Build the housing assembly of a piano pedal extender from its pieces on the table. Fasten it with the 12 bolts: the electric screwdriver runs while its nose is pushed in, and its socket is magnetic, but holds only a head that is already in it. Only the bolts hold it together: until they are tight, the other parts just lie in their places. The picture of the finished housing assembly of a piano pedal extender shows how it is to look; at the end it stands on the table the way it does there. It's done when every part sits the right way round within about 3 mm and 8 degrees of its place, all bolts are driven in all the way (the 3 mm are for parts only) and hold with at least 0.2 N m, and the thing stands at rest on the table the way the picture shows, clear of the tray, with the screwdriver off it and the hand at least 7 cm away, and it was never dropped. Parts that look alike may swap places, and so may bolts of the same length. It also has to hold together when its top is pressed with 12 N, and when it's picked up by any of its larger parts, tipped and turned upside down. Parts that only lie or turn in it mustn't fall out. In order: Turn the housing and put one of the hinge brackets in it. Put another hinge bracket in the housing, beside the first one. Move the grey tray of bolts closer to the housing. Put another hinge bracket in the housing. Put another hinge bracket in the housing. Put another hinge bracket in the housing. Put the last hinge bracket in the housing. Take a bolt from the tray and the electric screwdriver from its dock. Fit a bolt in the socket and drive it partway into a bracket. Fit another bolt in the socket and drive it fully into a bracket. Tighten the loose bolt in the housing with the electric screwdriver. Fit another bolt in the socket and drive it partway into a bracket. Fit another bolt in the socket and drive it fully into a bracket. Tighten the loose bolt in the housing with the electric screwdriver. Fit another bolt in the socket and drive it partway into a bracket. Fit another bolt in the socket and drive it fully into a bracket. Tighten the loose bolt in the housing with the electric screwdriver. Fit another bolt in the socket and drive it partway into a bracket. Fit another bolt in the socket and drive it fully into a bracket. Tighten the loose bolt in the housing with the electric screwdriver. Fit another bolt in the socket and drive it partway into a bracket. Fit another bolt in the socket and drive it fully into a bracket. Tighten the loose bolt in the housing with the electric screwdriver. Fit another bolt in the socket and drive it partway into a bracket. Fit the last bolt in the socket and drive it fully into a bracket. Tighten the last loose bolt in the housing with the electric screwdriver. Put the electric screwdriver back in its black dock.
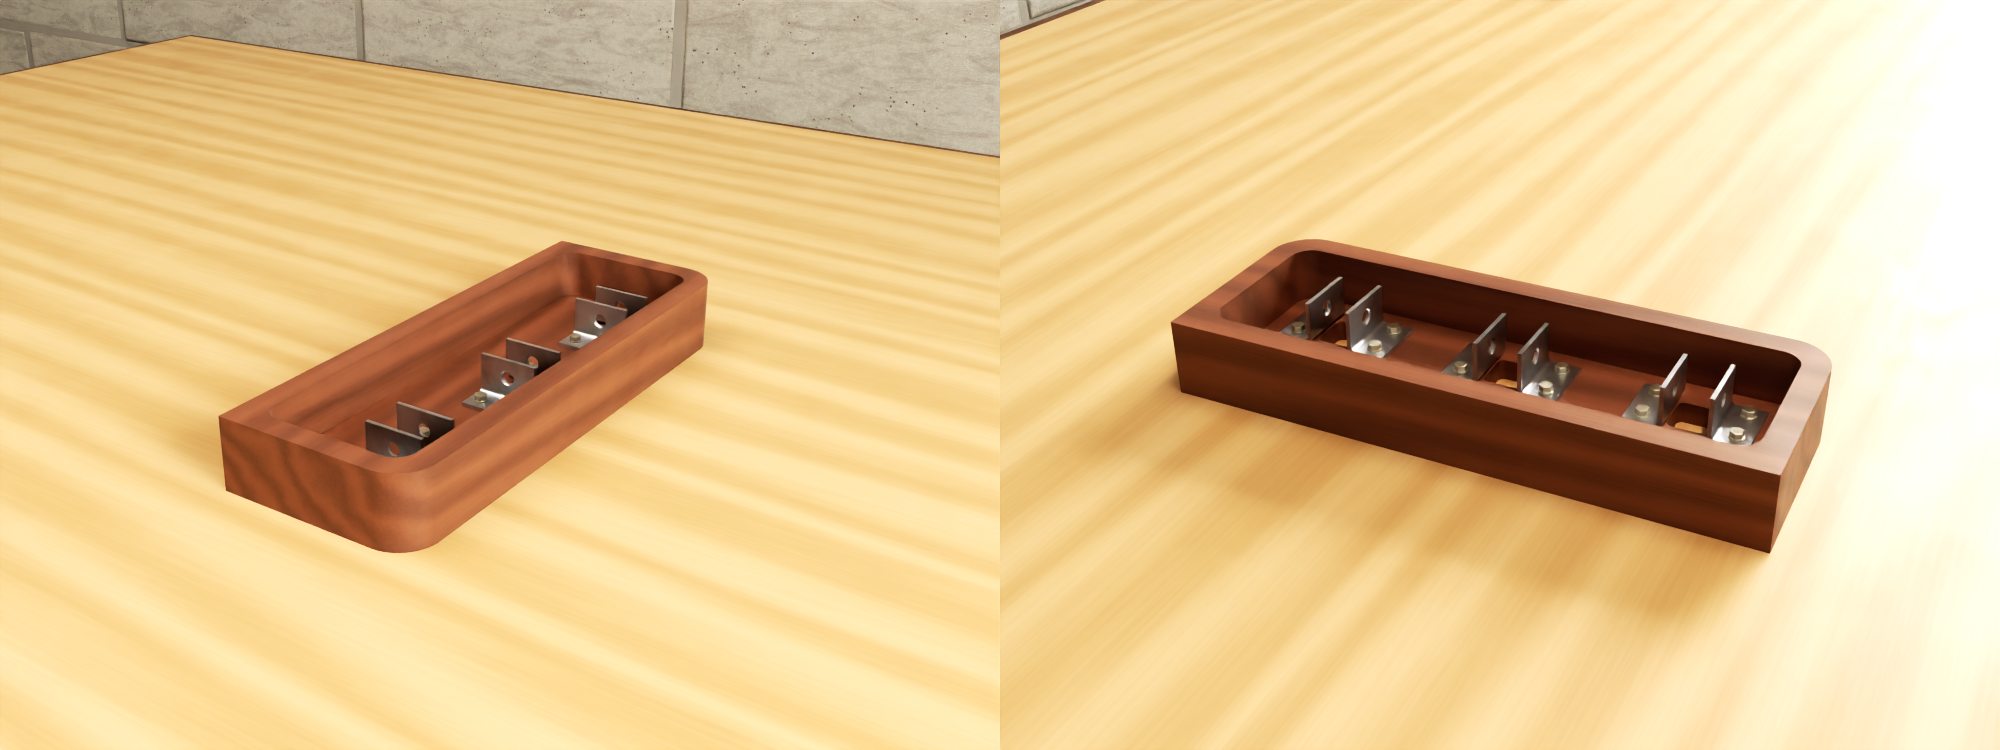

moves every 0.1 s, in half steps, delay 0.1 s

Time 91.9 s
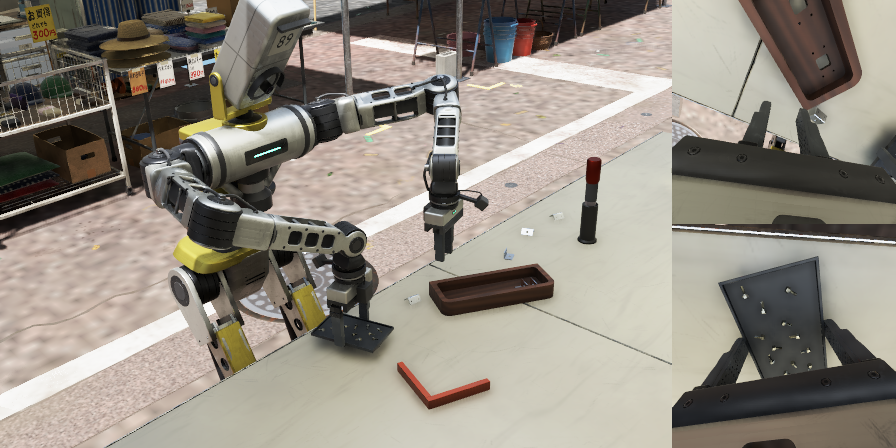C526 R492728587499600500550500587096e435645555 L547712636500600500446500416033e554637705

R500514500
R500510500
R500506500
R500502500
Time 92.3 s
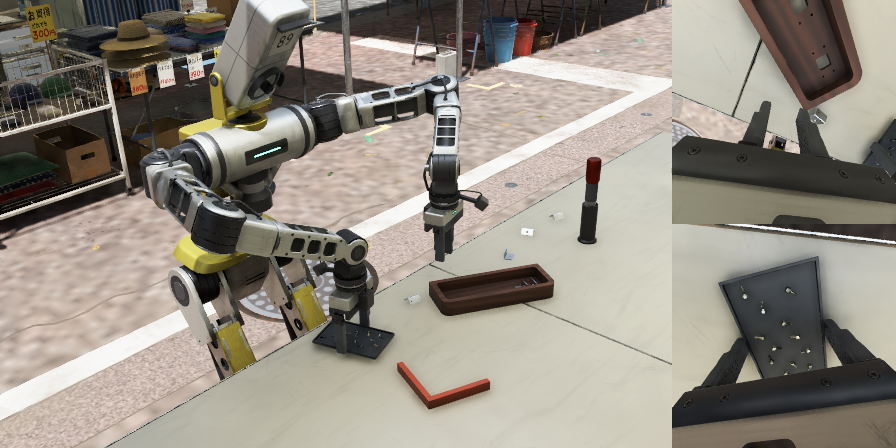C526 R492732587499600500549500587096e435646556 L547712636500600500446500416033e554637705

hold
hold
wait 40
R500496500
R500498500501500498500
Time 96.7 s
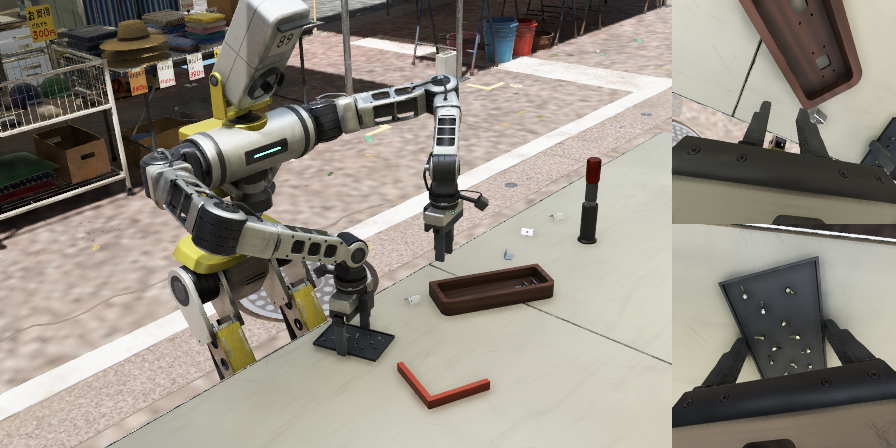C526 R492733587499600500549500587096e435647556 L547712636500600500446500416033e554637705

hold
hold
R500500500500500500514
hold
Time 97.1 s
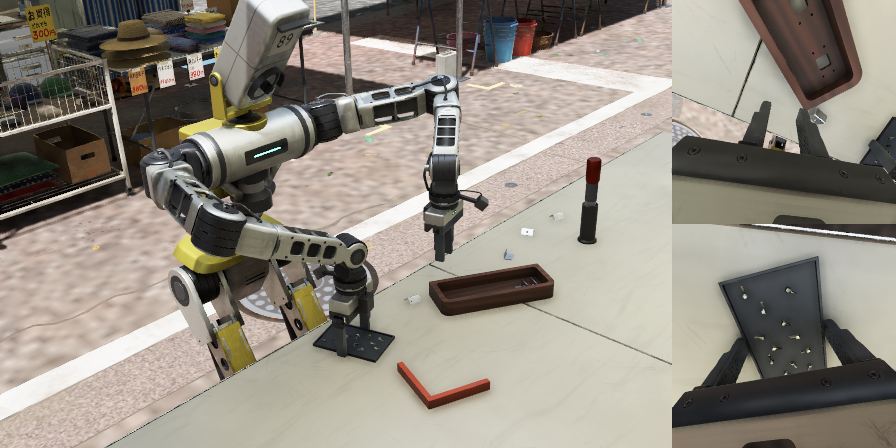C526 R492734587500600500549500587096e435647555 L547712636500600500446500416033e554637705

hold
hold
hold
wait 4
R498496499
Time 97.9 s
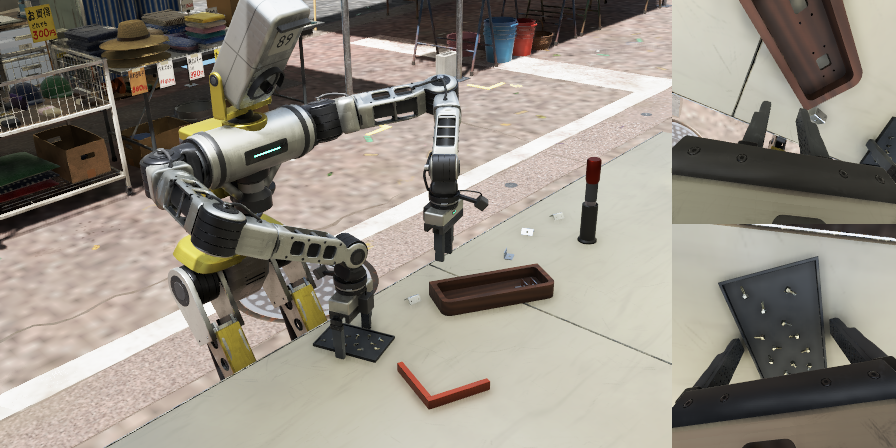C526 R492734587500600500549500587110e435648555 L547712636500600500446500416033e554637705

R498492499
R500480500
R500470500
R500472500
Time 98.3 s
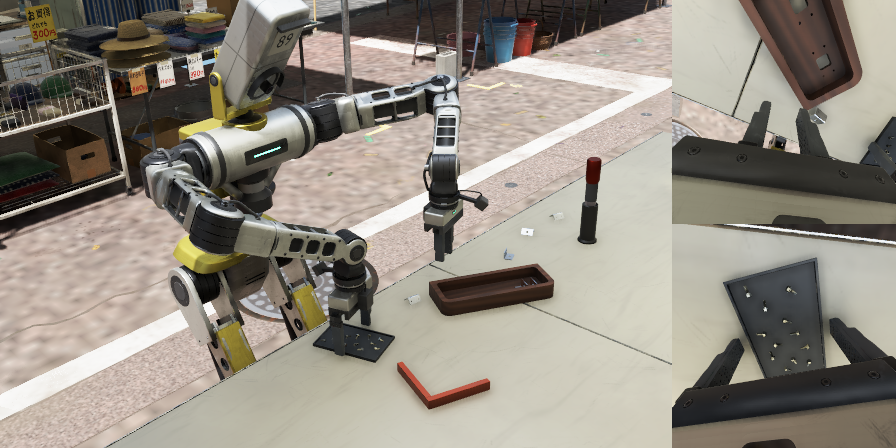C526 R492730587500600500549500587110e434645555 L547712636500600500446500416033e554637705

R500478500
R500488500
hold
hold
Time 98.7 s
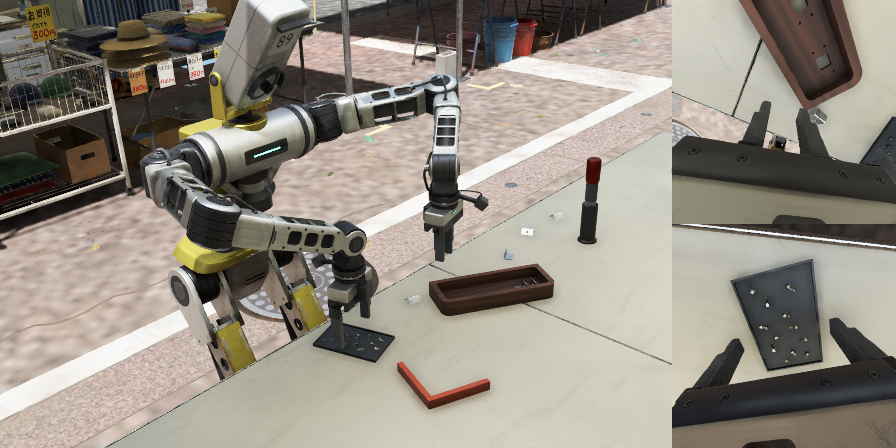C526 R492727587500600500549500587110e433644555 L547712636500600500446500416033e554637705

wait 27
R499498497
R496492495500502500500
R486484488500506500500
R468472474500512500500e464474483
R452466459500516500500
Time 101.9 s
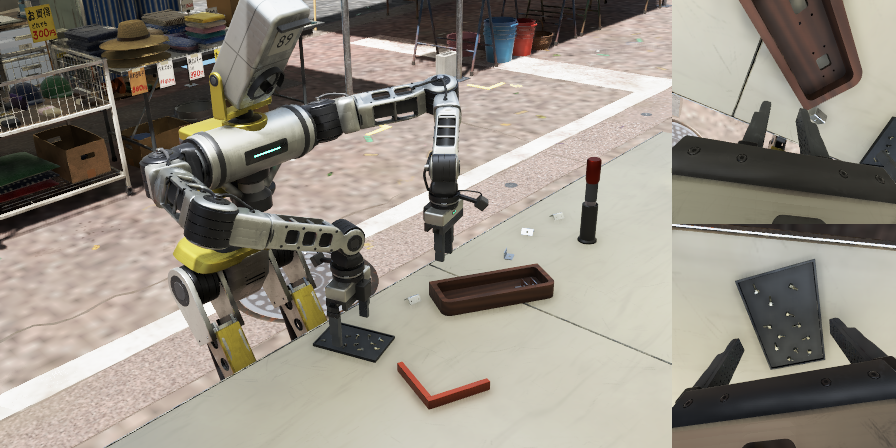C526 R490725585500600500551500586110e432642554 L547712636500600500446500416033e554637705

R438466445500522500500
R430468436500526500500
R424468429500528500500
R423474428501528503500
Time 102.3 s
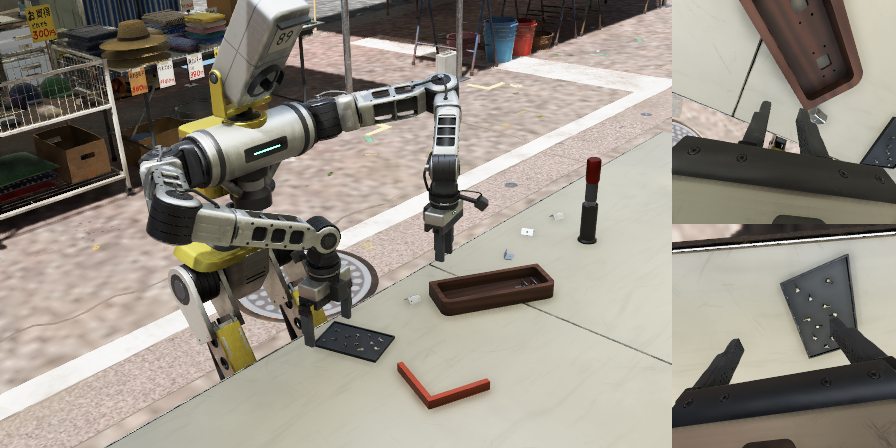C526 R478717574501600500564500577110e415637548 L547713636499600500446500416033e555636705

R421482427501528503500
R424490430500528500500e406494503
R431496439500526500500
R443496450499522502500
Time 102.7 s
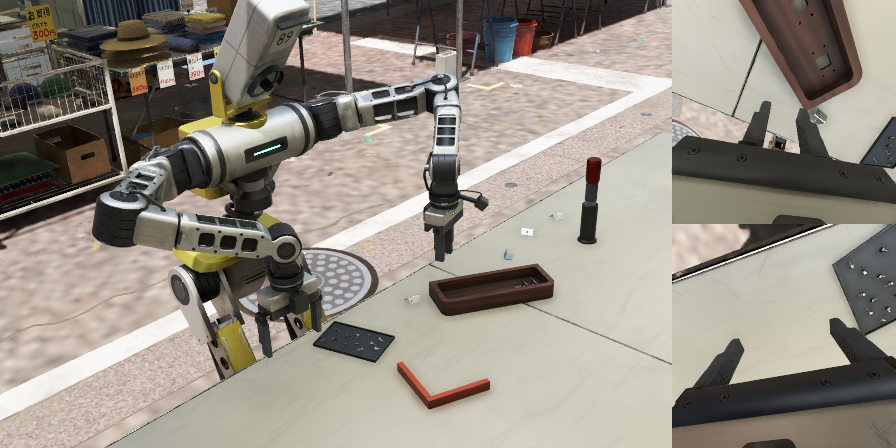C526 R458713556501600501580499559110e388635547 L547713636500600500446500416033e554637705

R460498463499514502500
R475500478499508502500
R489500490
hold
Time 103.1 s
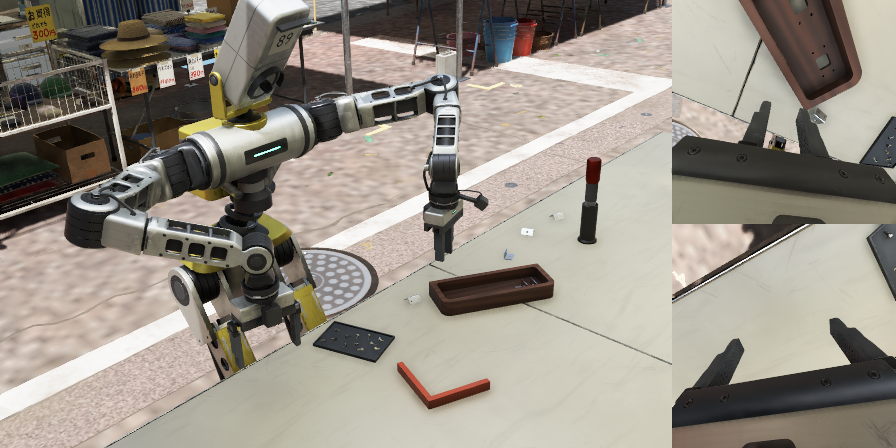C526 R451713550500600500586500552110e382636548 L547712636500600500446500416033e554637705

hold
hold
hold
R502500501 L501500503 B496500504
R510500503500498500500 L502500510500498500500 B488500513
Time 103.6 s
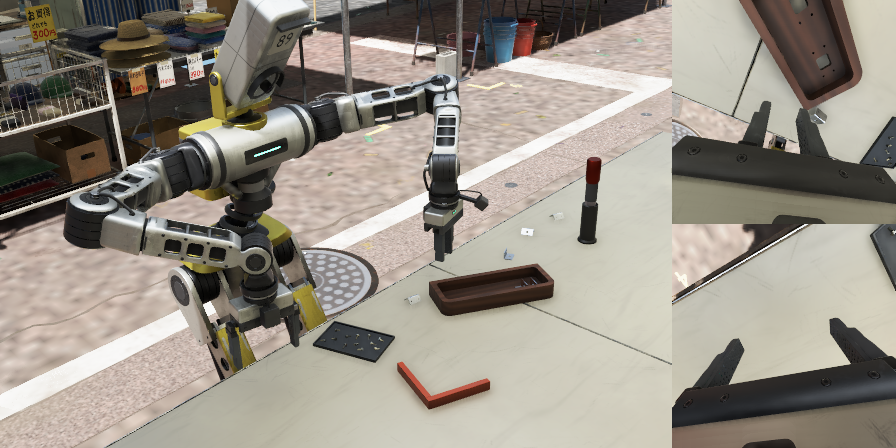C526 R451713550499600500586500552110e382636549 L547713637499600500447500415033e554637706

R521500507500494500500 L506498523500494500500 B478500525
R533498510500492500500 L506498535498492499500 B467499536
R539498512498490499500 L505500541498490499500 B458498546
R536498512499490497500 L503500542500490500500 B450497555
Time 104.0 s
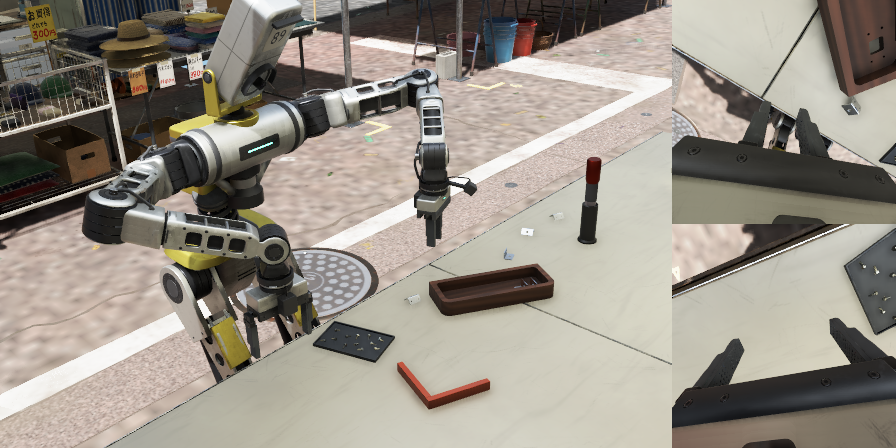C526 R460713564499600500576500565110e392635553 L540712666500600499461499408033e538638735

R533500515501492498500 L505500539500492500500 B444497563
R530500516500494500500 L502498535500492500500 B439496569
R523498517500494500500 L499498529500494500500 B436496572
R514498512500494500500 L497500519501496498500 B434495574
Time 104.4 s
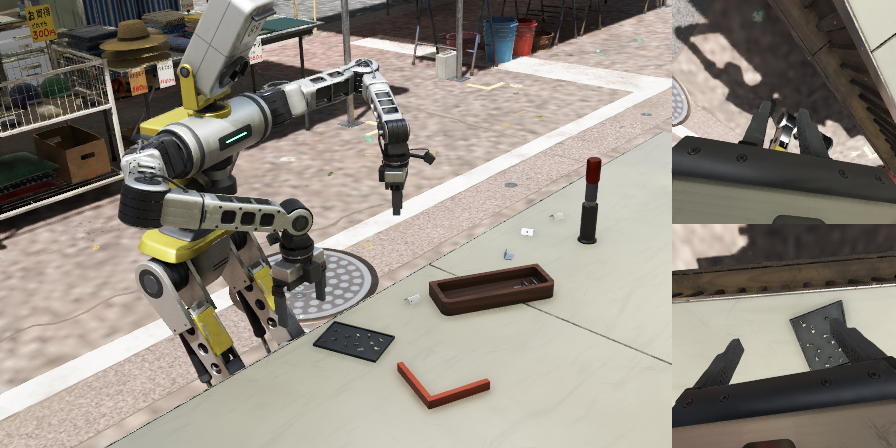C526 R467713590500600500560500580110e402636563 L522712708500600499483499401033e509639770

R508500506 L499500511 B434495573
B436496571
R499500497 L500500496 B440496567
R496500491501502498500 L503500490 B445497562
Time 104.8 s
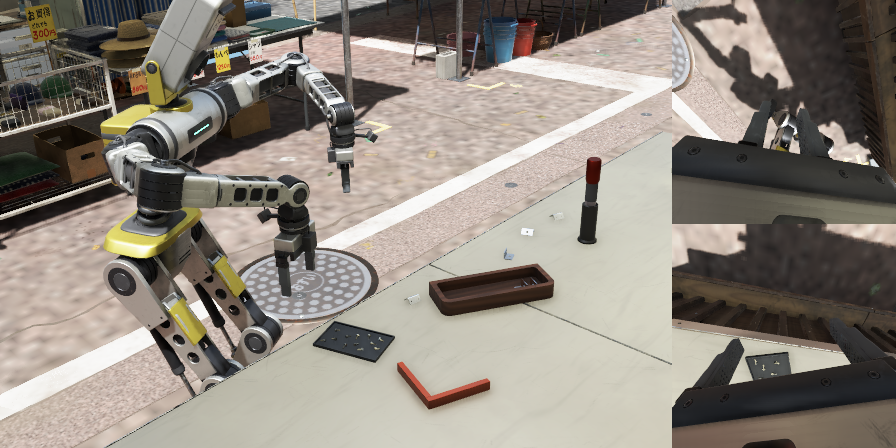C526 R462713621499600500539500592110e407635579 L488712748501600500507500400033e460640806

R489502483501504498500 L505500482502504501500 B452497554
R484502478500506500500e479494489 L510500476501506503500 B460498545
R483502473500508500500 L516500470499508502500 B470499535
R481500472500508500500 L518500466500508500500 B480500524
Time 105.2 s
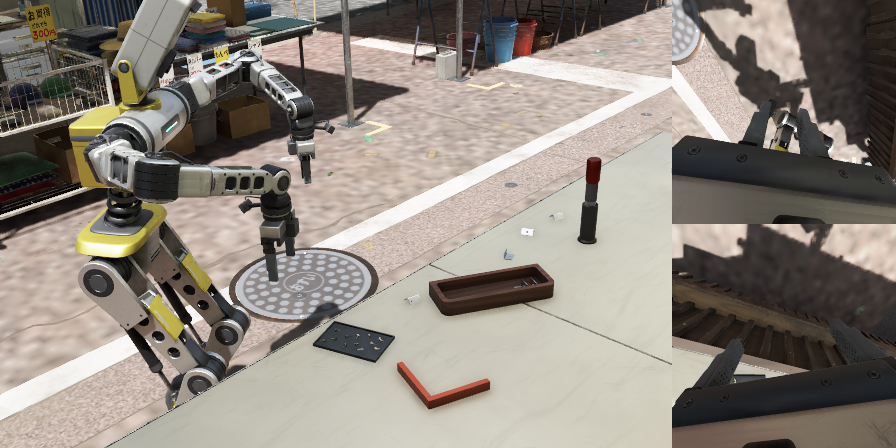C526 R452713636500600500527500596110e403635589 L462712765500600500519500402033e424639821

R478500468500510500500 L520500463500510500500e537486472 B490500512
R477502466499510502500 L520502463500510500500 B500500505
R482504475499506502500 L515502472500506500500 B511500508
R495504493 L506502492 B522501518
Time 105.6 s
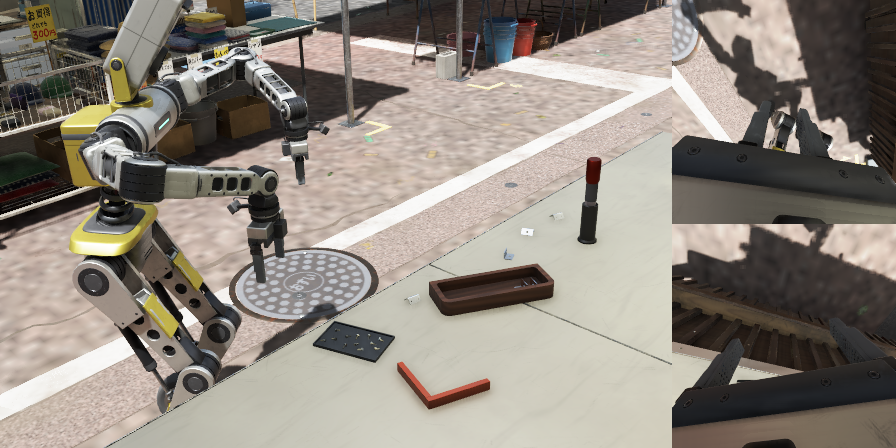C526 R447713633500600500530500595110e396634588 L461712762500600500516500401033e420637819

R511500510500498500500 L496500512500496500500 B532501528
R518500521500494500500 L488502523500494500500 B541501536
R517500523502492501500 L485502524500494500500 B549502542
R517500520502494501500 L487502520500494500500 B556503547
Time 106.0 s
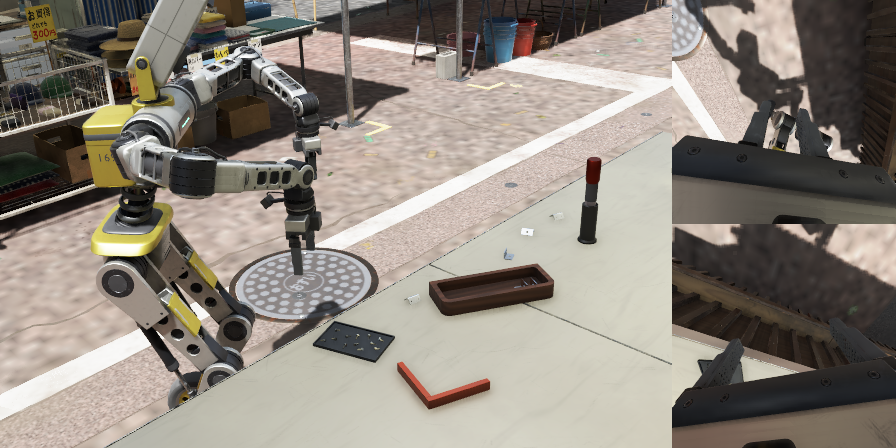C526 R470713643500600500519500598110e420635591 L469712772500600500528500404033e424638824

R513500518500494500500 L489502517499494502500 B561503552
R510500516 L489500512499494502500 B565503555
R507500513500496500500 L491500509 B566503556
L495500506 B565503555
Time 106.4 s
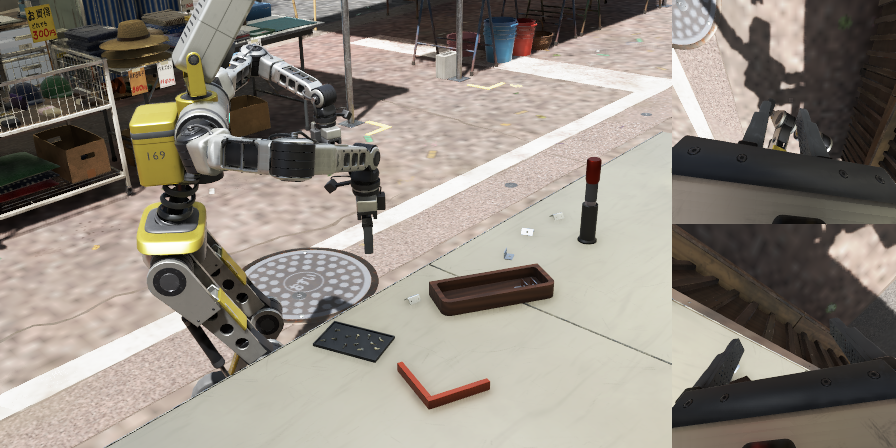C526 R509713665500600500499500600110e467635604 L482712792500600500547500412033e426638834

B563503553
L500500500 B559503550
R497500496500502500500 L504500497 B553503546
R495500488500504500500 L508500493500502500500 B546502540
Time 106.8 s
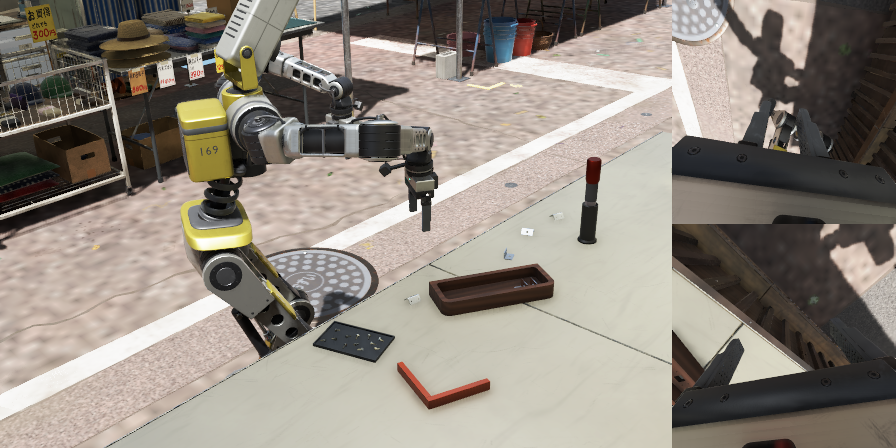C526 R541713689499600500482500598110e511635623 L494713810500600500560500420033e432639843

R494498481500504500500 L514498491500506500500 B538501532
R494500477500506500500 L518498487500506500500 B529501524
R493500474501508498500 L522500484501506498500 B518500516
R494498472501508498500 L524500485501508498500 B508500507
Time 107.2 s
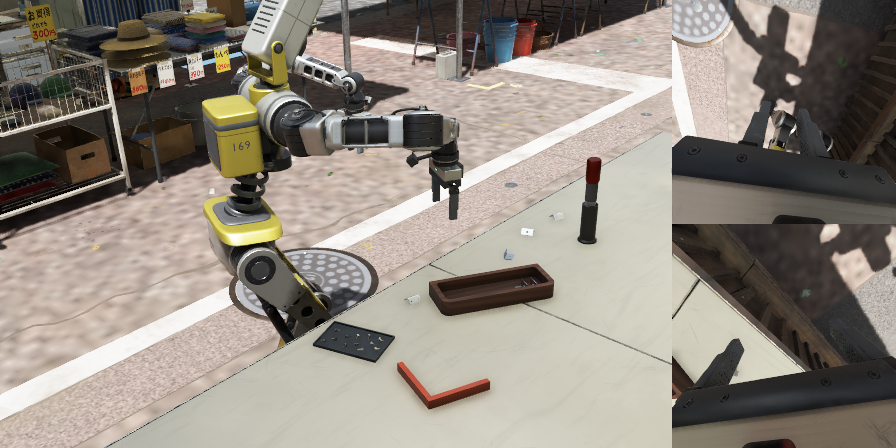C526 R557713701499600500477500597110e535635636 L503712819500600499565500424033e439638848

R494498468500508500500 L525498482500508500500 B502500497
R494498465500508500500 L529498479500508500500 B502500486
R492500464500508500500 L531500480500508500500 B505500477
R492502464500508500500 L530500477500510500500e538490488 B508500467
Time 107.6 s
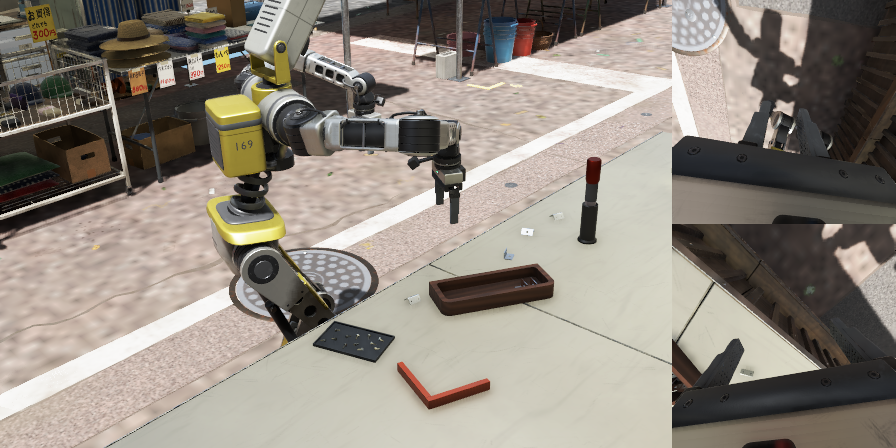C526 R556712692500600500485500599110e533636630 L512712814500600500558500418033e449637848

R491502466500508500500 L527500478500510500500 B510499458
R491500466500508500500 L527498478501508498500 B512499450
R489500469500508500500 L524500476500506500500 B514499443
R488500476499508502500 L519502481500506500500 B516500437
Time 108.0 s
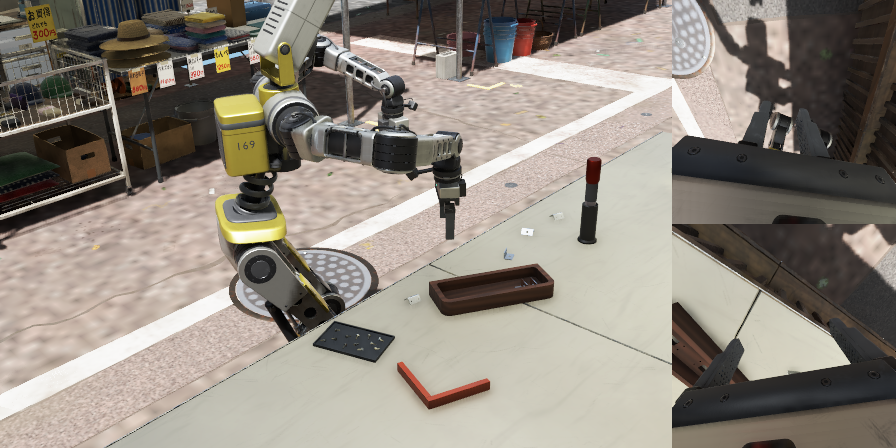C526 R552713667500600501508499600110e514638609 L538712796500600500538500407033e485636841

R489500478499506502500 L516500482500506500500 B517499431
R490500481498506499500 L514498482500506500500 B517499427
R489502483 L509500482500506500500 B518499423
R489500487500504500500 L507500486 B518499421
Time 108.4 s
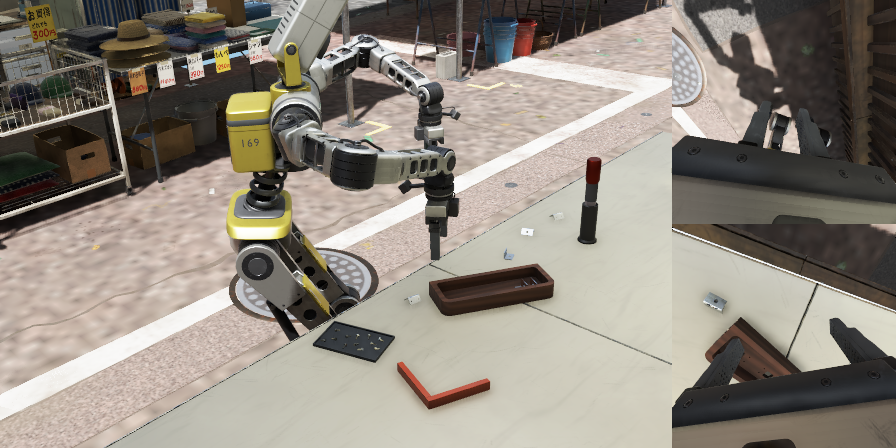C526 R544713645500600500531500595110e497639599 L559712774500600500515500401033e513636831

R493500492 L505500491501502498500 B519498421
L501500494 B519498422
R500500500 B518499423
R503500504 L500500504 B517499426
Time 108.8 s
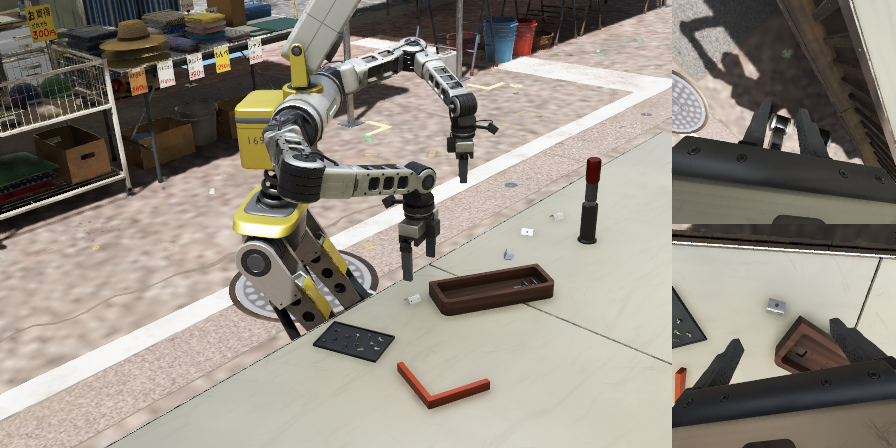C526 R530713623500600500554500584110e471639590 L577712743500600500489500401033e547636810

R506500505500498500500 L499500511500498500500 B516499431
R512500507500496500500 L498500512500496500500 B515499437
R516500508500496500500 L498500517500496500500 B513499443
R518500509500496500500 L498498521500496500500 B511499451
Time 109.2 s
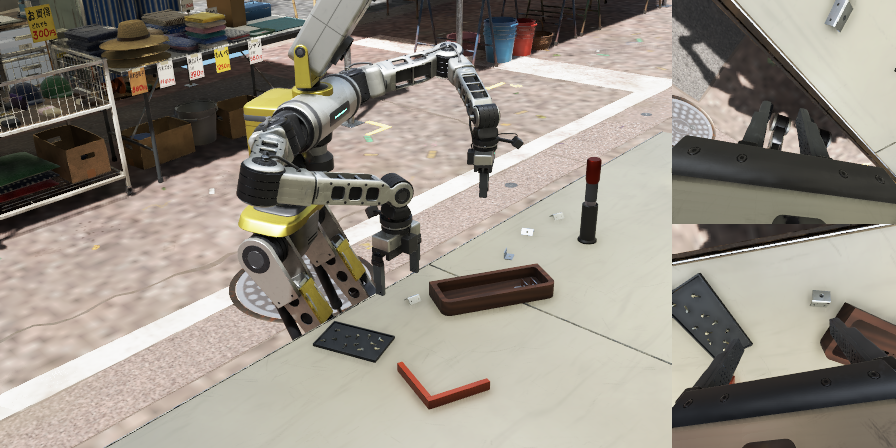C526 R516713608500600500570500571110e449639588 L587713717500600500469500405033e574636784

R521500511500494500500 L499498527500494500500 B510500459
R526498511500492500500e534486500 L500500530498492499500 B508500468
R530498511500492500500 L501502532500492500500 B505500477
R530500511500492500500 L501500532500492500500 B503500487
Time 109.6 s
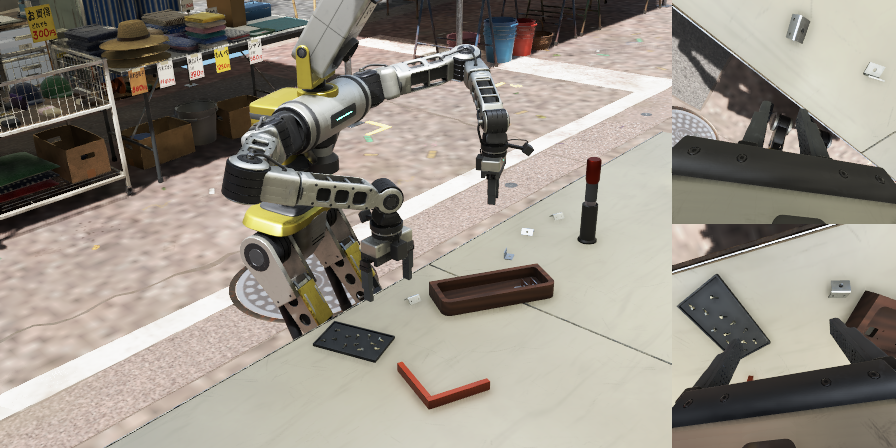C526 R513713604500600500574500567110e445637588 L590712709500600500464500407033e581636778

R531500514500492500500 L500500534500492500500
R531500514500492500500 L501500532500492500500
R522500509500494500500 L500500525500494500500
R510500503 L498500512
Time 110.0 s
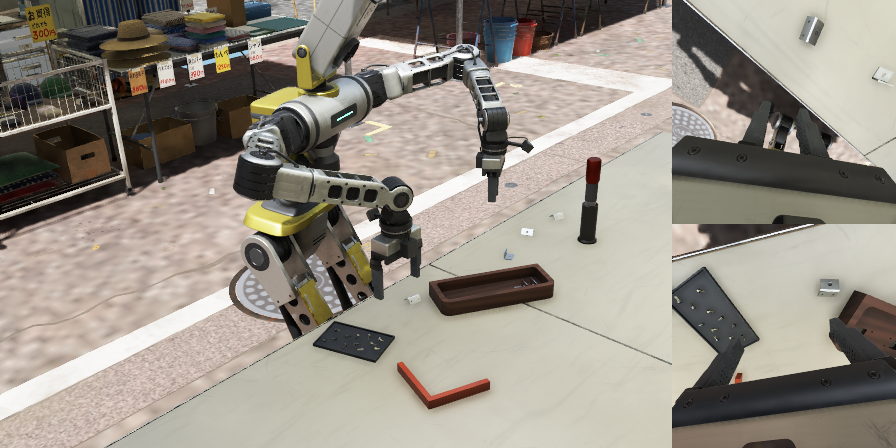C526 R518713606500600500571500571110e451636588 L590712714500600500469500405033e581637782

R504500502 L500500504
R502500501
hold
hold
hold
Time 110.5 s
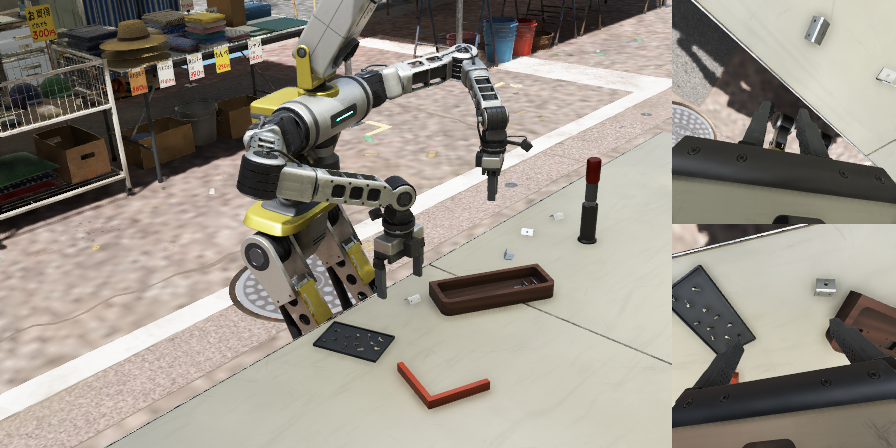C526 R519713607500600500570500571110e453636588 L590712715500600500469500405033e580637784

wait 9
L499500493
L500502482
L500506462500502500509
L499508436500506500500
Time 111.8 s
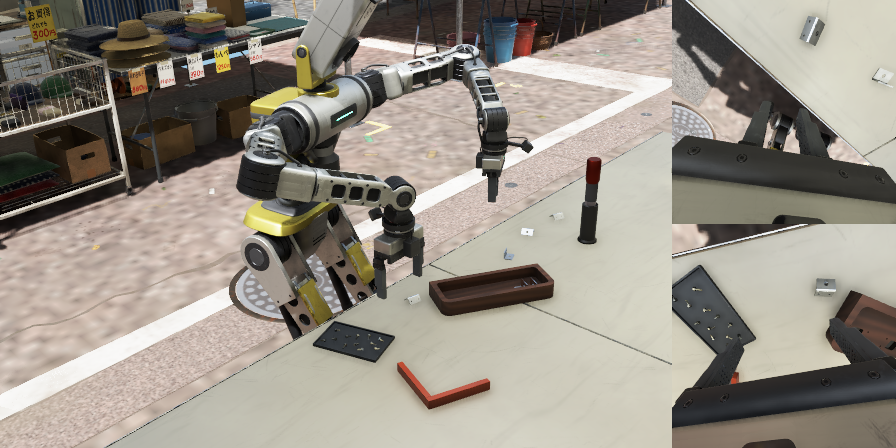C526 R519713607500600500570500571110e453636588 L590713712500600500469500405036e581637782

L498512418500506500500
L497518406500506500500
L499524402500506500500
L498530404498506499500
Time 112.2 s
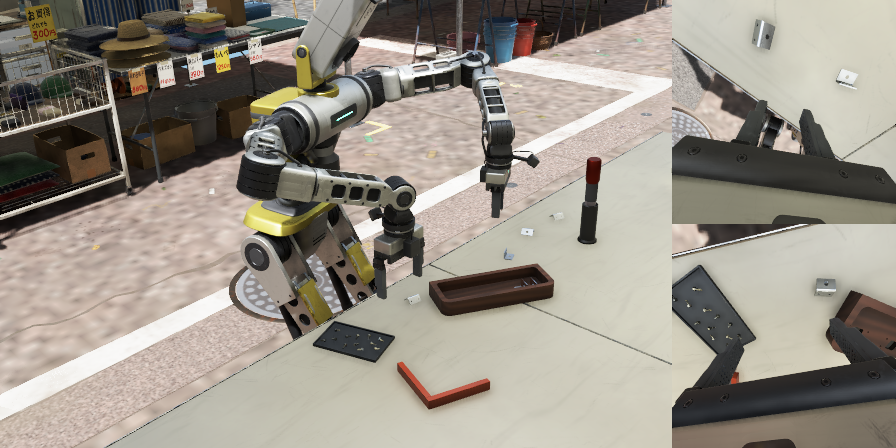C526 R519713606500600500570500571110e453636588 L590716693500600501464500407042e586638765

L499534411498506499500
L500538423e494522418
Re500500500 L499542441498504499500
L500540462
